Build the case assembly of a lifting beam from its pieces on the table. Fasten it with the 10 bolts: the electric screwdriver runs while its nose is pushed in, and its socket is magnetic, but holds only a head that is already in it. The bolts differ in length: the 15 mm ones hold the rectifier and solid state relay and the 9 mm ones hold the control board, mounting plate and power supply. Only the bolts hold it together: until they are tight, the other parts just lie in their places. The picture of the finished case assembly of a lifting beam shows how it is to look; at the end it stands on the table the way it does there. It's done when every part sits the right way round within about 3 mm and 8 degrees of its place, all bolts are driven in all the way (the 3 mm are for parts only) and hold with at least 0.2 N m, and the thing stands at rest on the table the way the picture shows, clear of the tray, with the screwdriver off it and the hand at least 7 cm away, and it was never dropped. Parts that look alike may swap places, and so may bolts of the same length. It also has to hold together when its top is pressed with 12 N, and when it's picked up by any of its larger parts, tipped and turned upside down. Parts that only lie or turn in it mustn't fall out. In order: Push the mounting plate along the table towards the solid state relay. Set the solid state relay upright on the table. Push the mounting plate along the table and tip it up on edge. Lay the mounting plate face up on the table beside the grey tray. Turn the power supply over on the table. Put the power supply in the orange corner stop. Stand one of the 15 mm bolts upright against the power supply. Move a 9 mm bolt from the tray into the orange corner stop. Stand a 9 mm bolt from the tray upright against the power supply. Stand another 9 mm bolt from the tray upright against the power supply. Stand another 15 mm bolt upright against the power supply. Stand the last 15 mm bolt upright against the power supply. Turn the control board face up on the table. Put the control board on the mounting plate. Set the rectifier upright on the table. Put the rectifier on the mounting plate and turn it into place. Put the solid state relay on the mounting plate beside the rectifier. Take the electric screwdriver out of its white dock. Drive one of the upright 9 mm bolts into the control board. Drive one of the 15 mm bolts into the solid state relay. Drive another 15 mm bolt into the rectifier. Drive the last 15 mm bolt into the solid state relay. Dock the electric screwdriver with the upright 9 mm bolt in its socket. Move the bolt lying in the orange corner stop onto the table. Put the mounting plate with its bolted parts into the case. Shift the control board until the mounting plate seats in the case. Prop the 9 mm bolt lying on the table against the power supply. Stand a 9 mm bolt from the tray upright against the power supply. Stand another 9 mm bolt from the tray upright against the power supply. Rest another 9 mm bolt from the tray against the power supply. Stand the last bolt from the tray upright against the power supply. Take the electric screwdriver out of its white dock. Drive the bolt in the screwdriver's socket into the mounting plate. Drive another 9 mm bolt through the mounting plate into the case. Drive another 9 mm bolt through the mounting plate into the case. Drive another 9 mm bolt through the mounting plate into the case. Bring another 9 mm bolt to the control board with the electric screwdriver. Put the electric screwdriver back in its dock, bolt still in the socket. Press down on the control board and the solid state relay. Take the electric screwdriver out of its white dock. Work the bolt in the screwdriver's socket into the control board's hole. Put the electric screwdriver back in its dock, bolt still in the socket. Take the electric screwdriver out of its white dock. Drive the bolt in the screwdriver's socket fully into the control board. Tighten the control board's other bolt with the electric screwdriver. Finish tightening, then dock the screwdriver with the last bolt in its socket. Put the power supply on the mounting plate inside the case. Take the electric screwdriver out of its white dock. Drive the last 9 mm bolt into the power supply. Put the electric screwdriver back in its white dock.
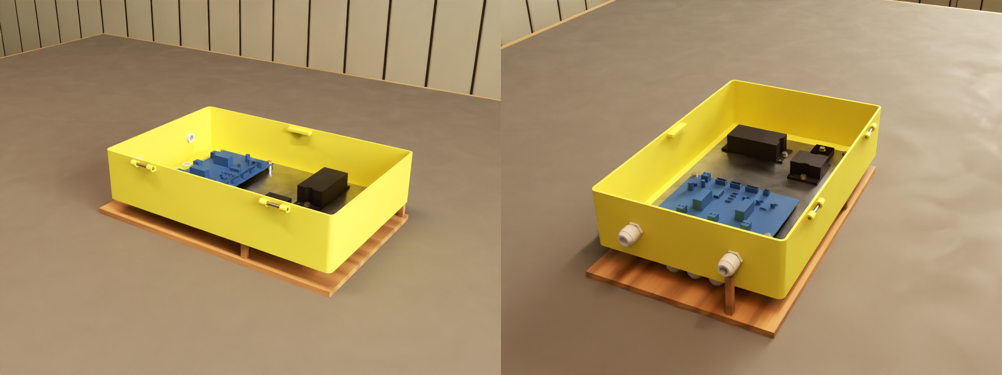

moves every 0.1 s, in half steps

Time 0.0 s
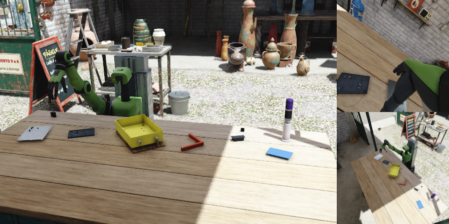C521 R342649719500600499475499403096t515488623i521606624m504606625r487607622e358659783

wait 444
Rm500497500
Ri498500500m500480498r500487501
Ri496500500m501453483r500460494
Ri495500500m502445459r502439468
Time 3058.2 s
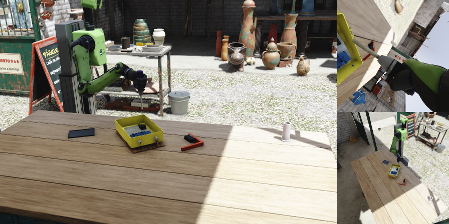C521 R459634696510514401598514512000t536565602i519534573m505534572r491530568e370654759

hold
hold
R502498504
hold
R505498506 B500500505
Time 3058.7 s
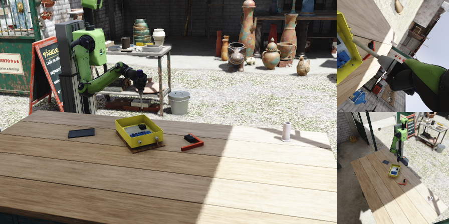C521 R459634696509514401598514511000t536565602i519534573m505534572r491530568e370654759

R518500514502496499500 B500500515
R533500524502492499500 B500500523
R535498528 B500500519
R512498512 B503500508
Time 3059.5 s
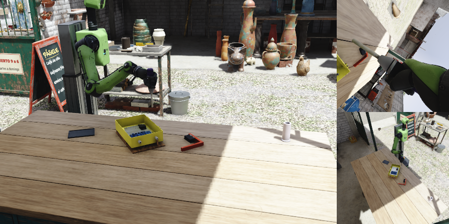C521 R477633699515514402598513517000t536565602i519534573m506534572r491530568e385654758

B560500499
R498500501t498509494 B564500499
B562500499
B557500500
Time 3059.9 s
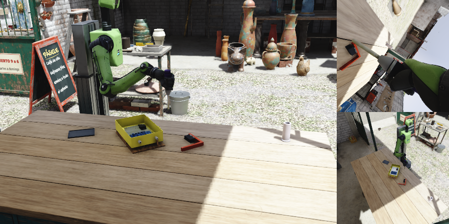C521 R501634691514514402598514516000t537565602i520534573m506534572r491530568e409654751

R503498505 B547500500
B535500500
B520500500
R494496507 B507500501
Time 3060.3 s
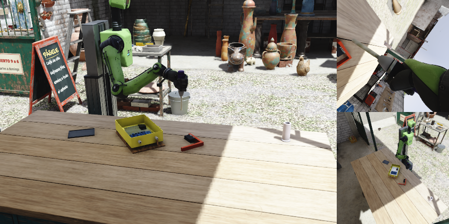C521 R517634687514514402598514516000t537565602i520534573m506534572r491530568e424654746

R500496509502498499500 B500500504
R506496513 B499500506
R510500513
R507502506m499508483
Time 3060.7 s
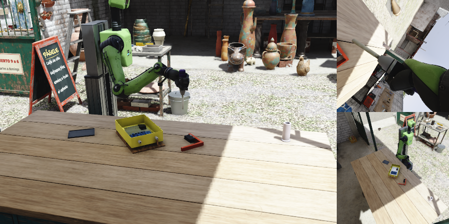C521 R519634690516514402597514518000t537565602i520534572m506534572r491530568e426654748

R497500499t497509495
R490498498
R493500499
R499500503
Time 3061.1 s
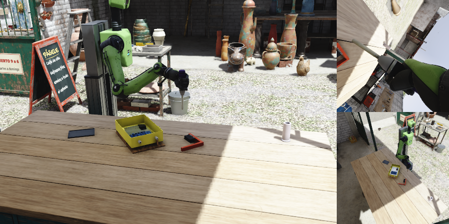C521 R518634689516514402597514518000t537565603i520534573m505534572r491530567e425654747

R502500504503500501500m500508483
hold
hold
hold
R501498502
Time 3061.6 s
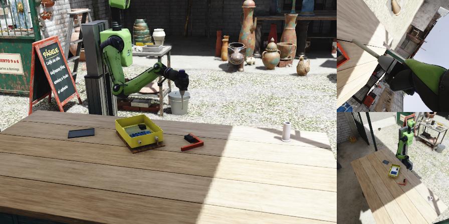C521 R518634689515514402598514517000t537565603i520534573m505534572r491530567e425654747

Rt497510494
R499498503
R504498494502500499500
R510498475503502501500
